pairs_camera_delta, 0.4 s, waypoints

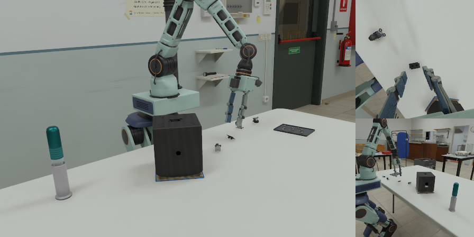R 236 2 1276, -18 98 12, 58 21 -78, 50. Base. Camera 1216, -5 -96 -28

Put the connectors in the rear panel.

position x=+24 y=+6 z=+18 rotation rx=-14.5 ry=-4.9 rz=+19.2
